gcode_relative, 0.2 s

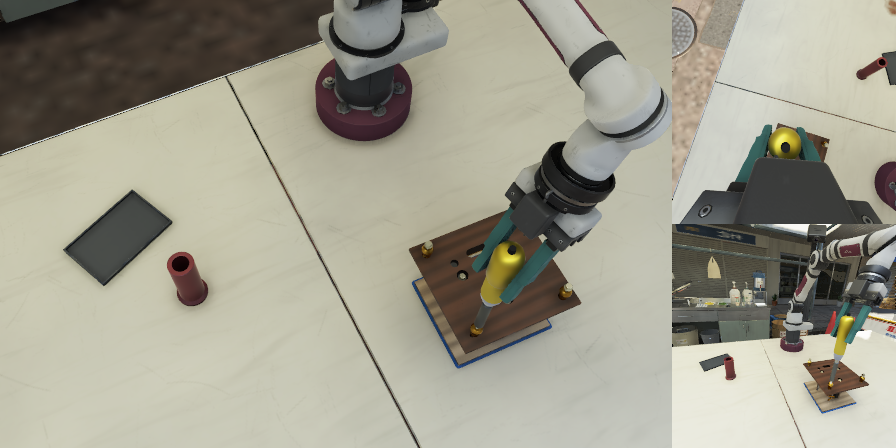R 494 -92 298, 7 -37 -93, -98 -18 0, 34. Camera 719 -395 1005, -45 21 -87, 43 90 0

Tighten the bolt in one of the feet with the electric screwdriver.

G91 G1 X0.0 Y-1.1 Z-2.1 A-0.8 B0.0 C0.0 S0.3
